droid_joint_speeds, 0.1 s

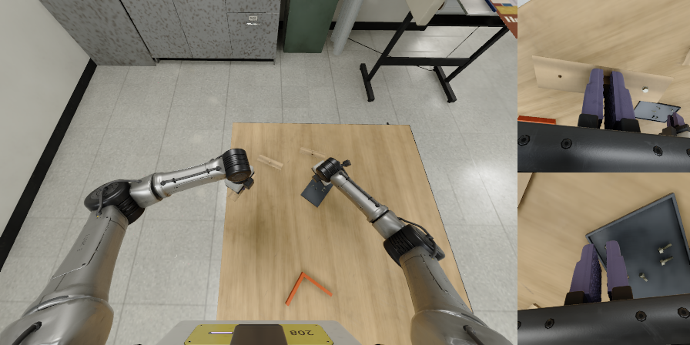R joints 27 33 -51 80 28 -71 96, 520 -288 804, 24 -14 -96, -83 -54 -13, 10. L joints 51 26 -77 106 55 -94 -50, 426 63 962, 0 0 -100, 82 -57 0, 7. Torso joints 489. Base. Head 0 69. Camera 216 0 1612, 37 0 -93, 0 -100 0

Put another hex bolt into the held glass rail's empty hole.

[0.01, 0.00, -0.02, -0.10, 0.03, 0.10, -0.13, 0.89, 0.00, 0.00, 0.00, 0.00, 0.00, 0.00, 0.00, 1.00, 0.000, 0.000, 0.000, 0.00, 0.00, 0.00]
